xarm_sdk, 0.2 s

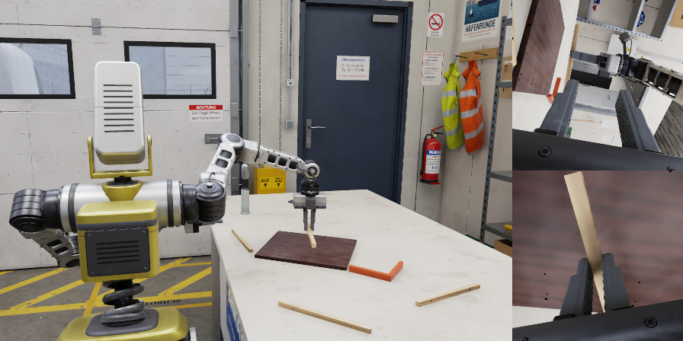R 286 -597 847, 0 0 -100, -22 -97 0, 12. L 339 -283 899, 0 -100 1, 1 1 100, 40. Base. Camera -1048 -121 1301, 96 -20 -17, -21 -98 0
right.set_servo_cartesian([286.4, -596.7, 846.8, -179.9, 0.1, -13.0])
right.set_gripper_position(89)
left.set_servo_cartesian([338.6, -283.2, 899.0, 89.7, 0.3, 0.0])
left.set_gripper_position(309)
base.move(0.0, 0.0, 0.0)

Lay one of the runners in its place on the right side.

right.set_servo_cartesian([286.7, -596.7, 846.8, -179.9, 0.2, -13.0])
right.set_gripper_position(1)
left.set_servo_cartesian([338.7, -283.3, 898.9, 89.7, 0.4, 0.0])
base.move(-33.3, 0.0, 0.0)
